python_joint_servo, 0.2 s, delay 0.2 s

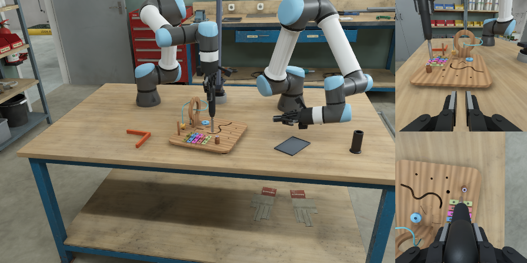R joints 34 23 76 100 90 130, 533 55 254, 1 1 -100, 99 -11 1, 30. L joints -37 22 116 65 48 12, 463 349 119, -17 -96 -21, -98 17 1, 12. Camera 1915 318 796, -87 -21 -46, -21 98 -5
right.servo_j([0.587, 0.403, 1.323, 1.739, 1.570, 2.268])
right.gripper.move(0.030)
left.servo_j([-0.641, 0.393, 2.019, 1.138, 0.835, 0.202])
left.gripper.move(0.012)

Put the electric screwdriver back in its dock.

right.servo_j([0.640, 0.428, 1.264, 1.701, 1.574, 1.779])
right.gripper.move(0.021)
left.servo_j([-0.641, 0.391, 2.019, 1.139, 0.836, 0.204])
